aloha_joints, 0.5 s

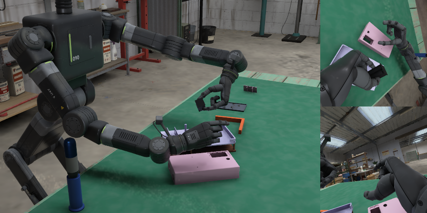R joints 38 -1 -11 47 126 -40 -72, 658 4 152, 33 92 -23, 74 -10 67, 47, tips 15 4 124, 15 89 125, 6 43 74, -10 40 66, -21 39 60. L joints 73 21 -59 38 105 -92 27, 553 116 190, -71 -61 -36, -64 32 70, 15, tips 14 -26 124, 15 -67 126, 7 -45 63, -10 -43 56, -22 -41 51. Torso joints 308. Base. Camera 1095 -1150 719, -46 81 -37, 87 50 -1
[1.270, 0.367, -1.033, 0.658, 1.841, -1.600, 0.469, 0.15, 0.014, -0.026, 0.124, 0.015, -0.067, 0.126, 0.007, -0.045, 0.063, -0.010, -0.043, 0.056, -0.022, -0.041, 0.051, 0.665, -0.015, -0.197, 0.815, 2.204, -0.696, -1.253, 0.49, 0.015, 0.004, 0.124, 0.015, 0.089, 0.125, 0.006, 0.043, 0.074, -0.010, 0.040, 0.066, -0.021, 0.039, 0.060, 0.308, 0.000, 0.000, 0.000]

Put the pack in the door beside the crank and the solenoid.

[1.214, 0.557, -1.061, 1.069, 1.649, -1.371, 0.074, 0.01, 0.016, -0.040, 0.121, 0.018, -0.052, 0.122, 0.007, -0.045, 0.063, -0.010, -0.043, 0.056, -0.021, -0.041, 0.051, 0.665, -0.016, -0.196, 0.813, 2.204, -0.697, -1.255, 0.49, 0.015, 0.004, 0.124, 0.015, 0.089, 0.125, 0.006, 0.043, 0.074, -0.010, 0.041, 0.066, -0.021, 0.039, 0.060, 0.309, 0.000, 0.000, 0.000]
